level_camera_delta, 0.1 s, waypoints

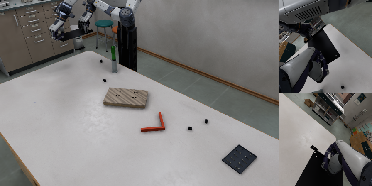R -559 579 1413, 0 100 0, -68 0 -73, 0, tips 18 39 105, 19 51 107, 7 45 63, -10 43 56, -22 42 51. L -423 578 1612, 0 100 0, 68 0 73, 0, tips 18 -39 105, 19 -52 107, 7 -45 63, -10 -43 56, -22 -42 51. Base. Camera 856, 0 59 81, 100 0 0

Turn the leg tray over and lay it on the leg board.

R500495502500500500500t502514492i503487490m500500500r500500500l500500500 L500495502500499500500t501488493i503513490r500500500l501501501 B500500500
